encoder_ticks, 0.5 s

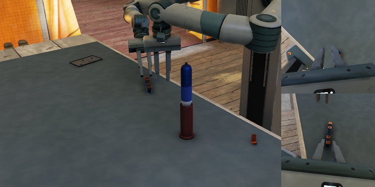R joints 66 46 -78 120 -113 49 9, 584 -55 38, 30 64 -71, 90 -43 0, 26. L joints 82 32 -76 97 -92 97 127, 620 133 88, -4 -8 -100, 89 -46 1, 26. Torso joints 581. Base. Camera 1254 1118 573, -43 -80 -42, -86 50 -6
2799,2575,1165,3413,757,2603,2151,26,2980,2408,1183,3149,1000,3152,3490,26,581,0,0,2048

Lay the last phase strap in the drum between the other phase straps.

2762,2591,1250,3411,905,2542,2341,29,2980,2572,1203,3199,1015,3176,3349,26,581,0,0,2048
